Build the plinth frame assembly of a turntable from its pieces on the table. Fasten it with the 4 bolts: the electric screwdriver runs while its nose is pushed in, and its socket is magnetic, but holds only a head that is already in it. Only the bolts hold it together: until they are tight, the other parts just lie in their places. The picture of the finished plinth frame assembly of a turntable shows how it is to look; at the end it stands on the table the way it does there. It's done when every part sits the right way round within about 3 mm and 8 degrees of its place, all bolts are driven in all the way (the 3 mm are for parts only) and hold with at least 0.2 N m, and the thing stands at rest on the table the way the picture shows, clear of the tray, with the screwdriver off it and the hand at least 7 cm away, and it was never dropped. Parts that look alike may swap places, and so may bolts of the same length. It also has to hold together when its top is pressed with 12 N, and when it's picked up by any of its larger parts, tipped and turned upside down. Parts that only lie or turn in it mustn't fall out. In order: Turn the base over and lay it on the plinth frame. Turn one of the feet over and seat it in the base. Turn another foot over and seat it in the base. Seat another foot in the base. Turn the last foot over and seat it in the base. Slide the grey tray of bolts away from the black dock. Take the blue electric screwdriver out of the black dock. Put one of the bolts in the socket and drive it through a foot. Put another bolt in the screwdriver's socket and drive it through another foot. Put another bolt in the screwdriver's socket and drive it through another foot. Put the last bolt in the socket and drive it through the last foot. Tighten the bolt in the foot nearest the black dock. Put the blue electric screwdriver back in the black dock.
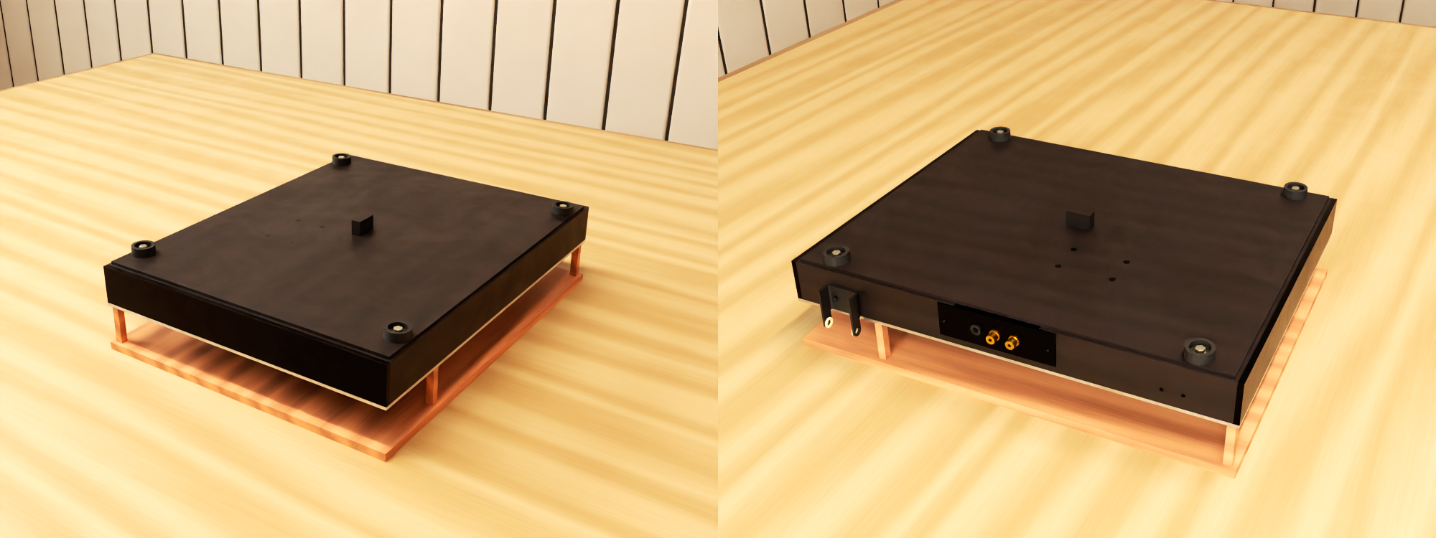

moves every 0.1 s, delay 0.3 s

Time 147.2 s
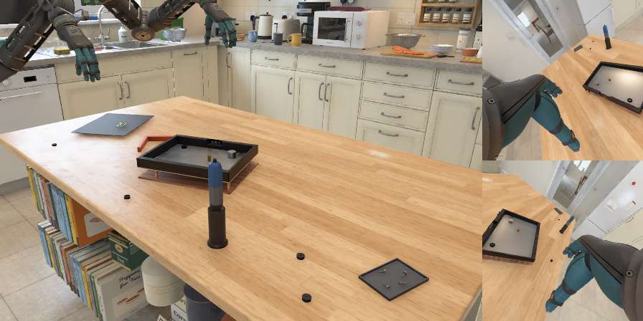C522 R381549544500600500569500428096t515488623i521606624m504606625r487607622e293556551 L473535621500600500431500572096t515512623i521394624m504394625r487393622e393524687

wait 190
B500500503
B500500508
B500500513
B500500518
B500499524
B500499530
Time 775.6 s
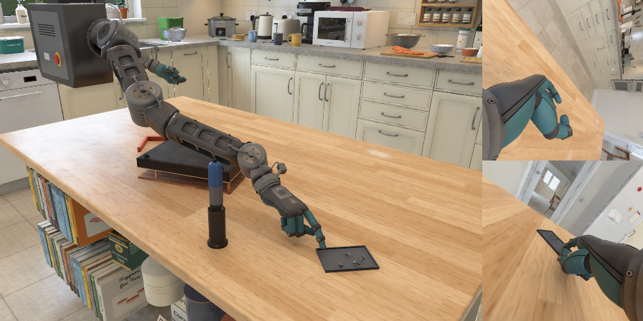C522 R528627442518594472553467422000t533578595i528609621m506540564r490538559e430565518 L424582724570500429449429451016t517475606i517431607m506456574r490460566e288553746

R501503500
R501504500
R500504500
R500504500
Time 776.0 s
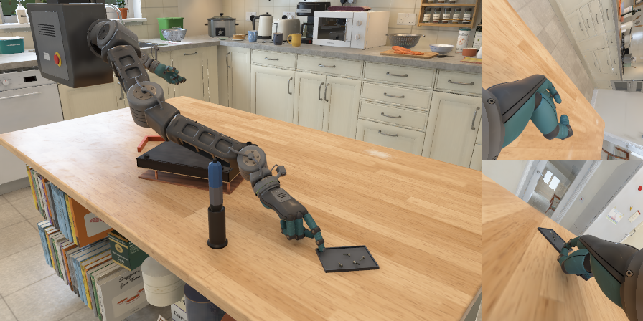C522 R527629442518594472553467422000t533578595i528609621m506540564r490538559e430565518 L424582724570500429449429451016t517475606i517431607m506456574r490460566e288553746

R499505500i500499501
R500499500
hold
Ri501498501
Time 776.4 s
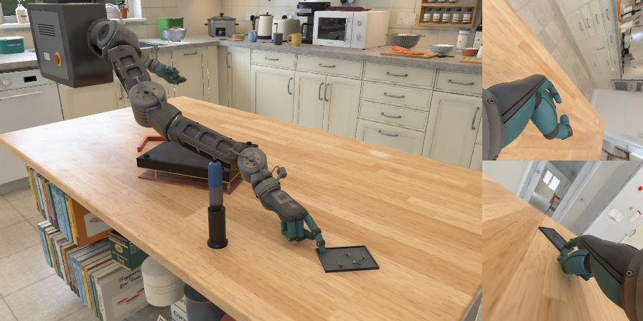C522 R528630442518594472553467422000t533578595i528610621m506540564r490538559e431566519 L424582724570500429449429451016t517475606i517431607m506456574r490460566e288553746

hold
hold
hold
hold
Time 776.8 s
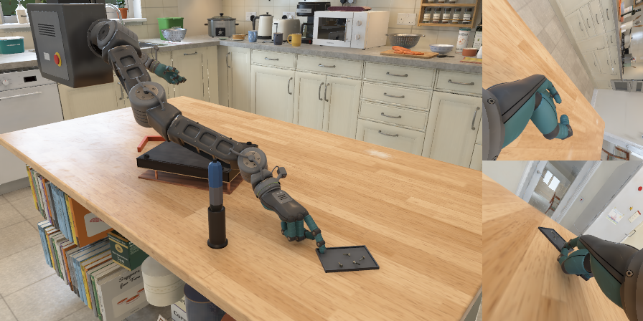C522 R528630442518594472553467422000t533578595i529610622m506540564r490538559e431565519 L424582723570500429449429451016t517475606i517431607m506456574r490460566e288553746

hold
Ri500499500
hold
R499501502
R499502503
R499503504
R499504506
R498504512501501501500
R497504520503501501500i500496502
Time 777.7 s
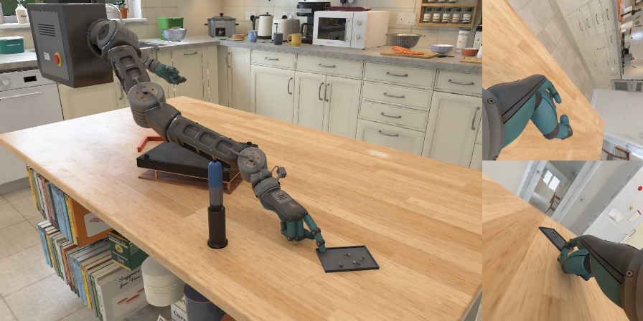C522 R528630442518594472552467422000t533578595i529611621m506540564r490538559e431566519 L424582723570500429449429451016t517475606i517431607m506456574r490460566e288553746

R496503528504502502500
R495502534504503502500
R493503537504503503500i501487505
R494500536503503503500i500494502
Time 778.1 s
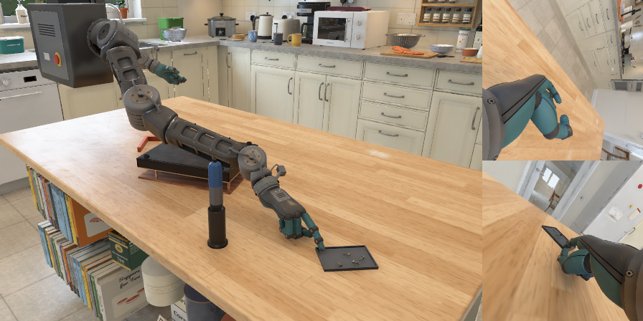C522 R527631446517595473551468420000t533578595i528618618m506540564r490538559e427568518 L425583723570500429449429451016t517475606i517431607m506456574r490460566e288553746

R495499536503503503500
R497499537504503502500i500492503
R499500538504503502500e496504501
R501500537504503502500i500492503
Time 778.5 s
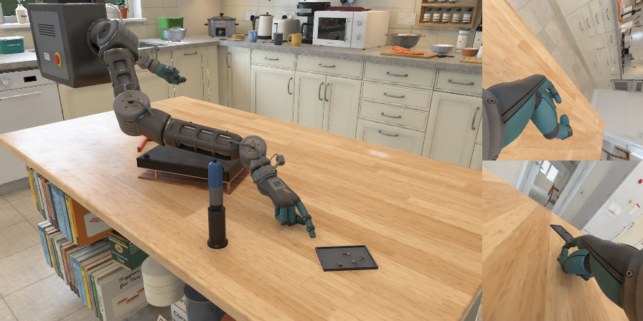C522 R525630461514596476548473417000t533578595i529613620m506540564r490538559e420571517 L424583723570500429449429451016t517475606i517431607m506456574r490460566e288553746

R503499537503503502500
R504499538503503502500
R505499538503503502500i501493502
R507500537504502502500
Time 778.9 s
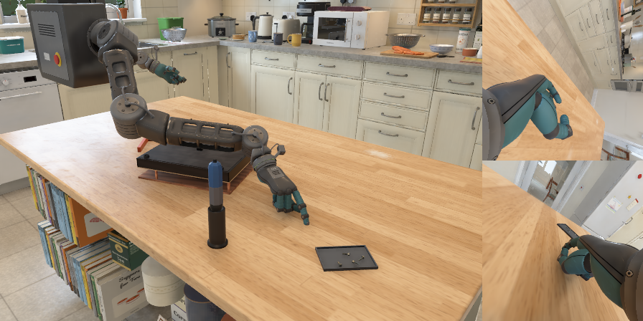C522 R525629476511597480544477413000t533578595i529611621m506540564r490538559e418574518 L424583723570500429449429451016t517475606i517431607m506456574r490460566e288553746

R509500535504502502500e513501506
R509501535503502502500
R508501535503503502500i500496501
R508501536
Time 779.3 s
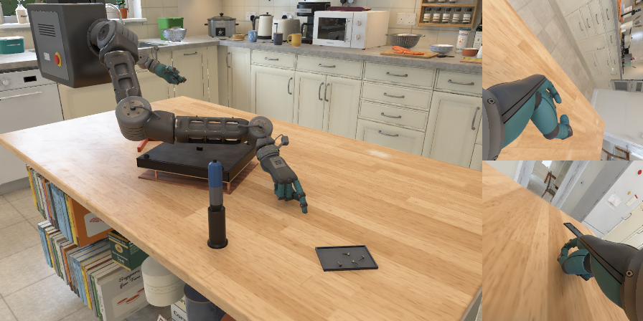C522 R527629490509598483541481411000t533578595i529608622m506540564r490538559e420576521 L424582723570500429449429451016t517475606i517431607m506456574r490460566e288553746

R508501536502502501500
R508500535502501501500
R509500535e515501509
R508501536502500501500
